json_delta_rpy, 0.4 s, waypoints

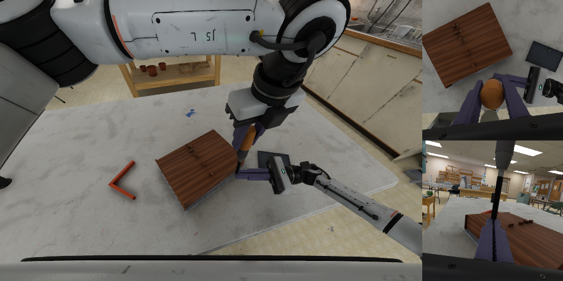R 380 -98 110, 0 100 1, 100 0 -1, 2. L 386 -87 286, 16 6 -99, 35 -94 0, 37. Base. Head 0 50. Camera 147 0 577, 64 0 -77, 0 -100 0

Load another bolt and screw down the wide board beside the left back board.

{"right": {"position": {"x": 0.0, "y": 0.0, "z": -1.0}, "grip": 0.11}, "left": {"position": {"x": -0.2, "y": -0.1, "z": 1.2}, "rotation": {"roll": -0.1, "pitch": 0.0, "yaw": 0.0}, "grip": 0.21}, "base": {"forward": -0.1, "left": 0.0, "turn_left": 0.0}}
